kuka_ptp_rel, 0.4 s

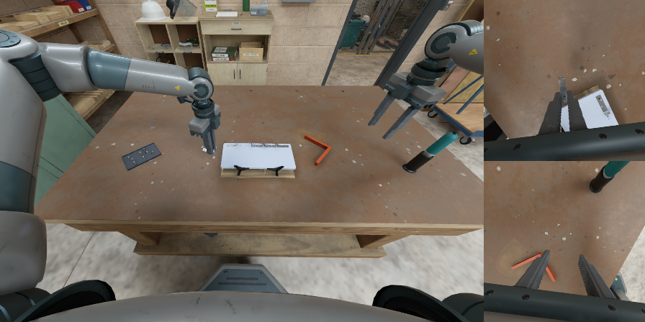R joints 110 63 -105 91 -81 93 -76, 601 -483 187, -1 0 -100, -97 -22 1, 62. L joints 104 30 -111 105 -81 74 142, 582 129 90, -1 1 -100, 94 -33 -1, 13. Torso joints 601. Base. Camera 132 0 562, 64 1 -77, 2 -100 0

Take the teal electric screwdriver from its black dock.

R: PTP_REL {A1 4.14, A2 3.46, A3 -1.97, A4 -8.98, A5 -0.85, A6 3.46, A7 -15.22}
L: PTP_REL {A1 0.15, A2 -11.91, A3 1.24, A4 -13.71, A5 4.99, A6 1.35, A7 7.97}
L: GRIP(10.0)
SET_torso({t1 -5.8})
